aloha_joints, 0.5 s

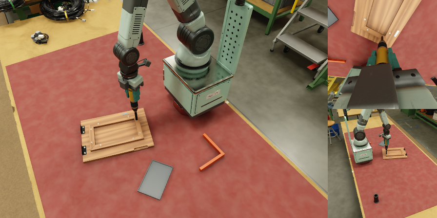R joints 4 21 4 140 -5 19 -16, 303 -30 949, 0 0 -100, 36 -93 0, 32. Camera 552 655 1690, -33 -57 -76, -86 51 -1
[0.064, 0.367, 0.074, 2.451, -0.091, 0.335, -0.280, 0.34]

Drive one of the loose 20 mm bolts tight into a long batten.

[0.059, 0.374, 0.069, 2.455, -0.095, 0.321, -0.275, 0.00]
